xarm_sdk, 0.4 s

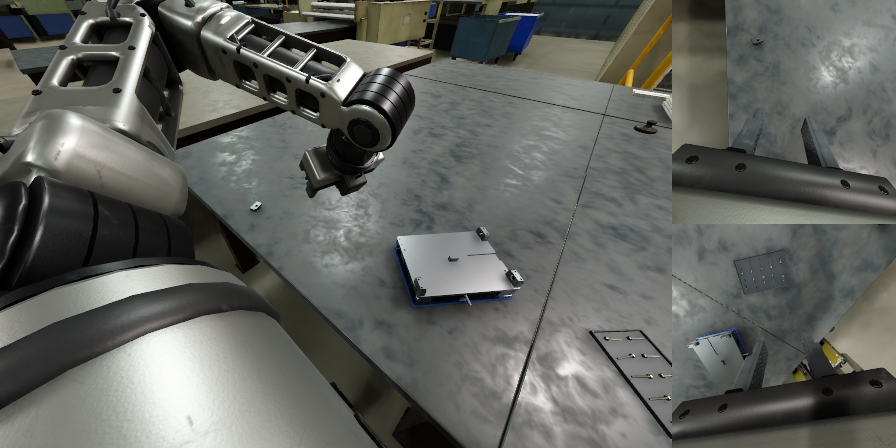R 429 -223 292, 0 0 -100, -67 -75 0, 44. L 339 319 195, 15 57 -81, 97 -26 0, 47. Base. Head 44 45. Camera 98 57 454, 50 49 -71, 70 -72 0
right.set_servo_cartesian([428.7, -222.6, 292.2, -179.9, 0.0, -41.7])
right.set_gripper_position(342)
left.set_servo_cartesian([338.9, 318.8, 195.4, 179.9, -36.0, 75.1])
left.set_gripper_position(364)
base.move(0.0, 0.0, 0.0)
head.move(44.2, 45.3)

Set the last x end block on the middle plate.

left.set_servo_cartesian([334.1, 402.2, 148.4, 180.3, -44.6, 88.3])
left.set_gripper_position(418)
